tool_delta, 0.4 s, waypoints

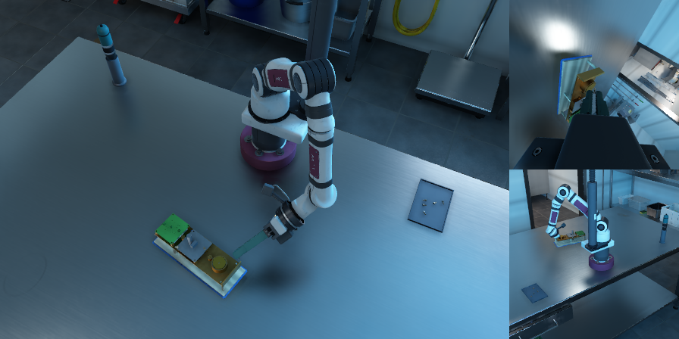R -38 1028 482, -77 53 -34, -21 -72 -66, 6. Camera 1128, 0 82 58, 100 0 0

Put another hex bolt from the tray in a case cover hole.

R422490537504469440494
